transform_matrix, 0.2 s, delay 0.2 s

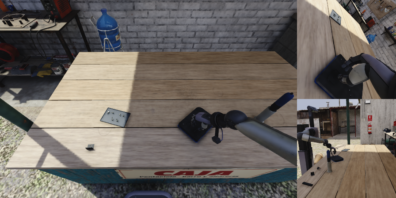R 430 -239 65, 0 0 -100, 76 64 0, 20, tips 12 23 104, 19 56 106, 5 55 105, -9 34 55. Base. Head 0 50. Camera 127 -2 637, 64 0 -77, 0 -100 0
matrix: -0.644 0.765 0.003 0.430 0.765 0.644 -0.002 -0.239 -0.004 0.001 -1.000 0.065; gripper: 0.020; thumb: 0.012 0.023 0.104; index: 0.019 0.056 0.106; middle: 0.005 0.055 0.105; ring: -0.009 0.034 0.055
base: 0.000 0.000 0.000
head: -0.001 0.871

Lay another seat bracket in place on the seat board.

matrix: -0.645 0.764 0.003 0.430 0.764 0.645 -0.002 -0.238 -0.003 0.001 -1.000 0.068; thumb: 0.013 0.022 0.105
base: 0.000 0.000 -0.001
